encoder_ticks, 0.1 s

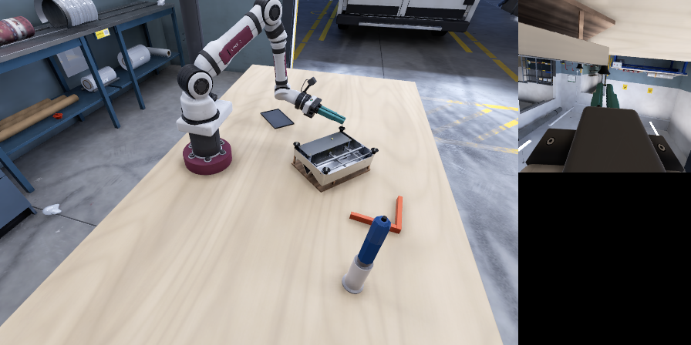R joints -53 54 116 -138 87 -36, 432 222 118, 95 -20 -22, 20 98 -2, 6. Camera 400 -648 591, -23 71 -66, 95 30 0
1442,2660,3370,481,3042,1641,6

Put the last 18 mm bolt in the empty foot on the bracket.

1445,2666,3374,473,3046,1648,4
